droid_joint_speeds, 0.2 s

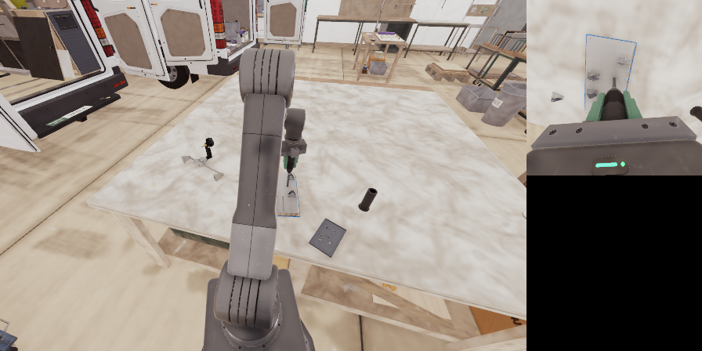R joints 16 45 75 0 60 160, 576 -219 161, 1 0 -100, 6 -100 0, 32. Torso joints 449. Base. Camera -86 -12 736, 73 -10 -68, -13 -99 0

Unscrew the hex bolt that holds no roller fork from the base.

[0.00, 0.02, 0.00, 0.00, -0.01, -0.09, 1.00, 0.000, 0.000, 0.000, 0.00]
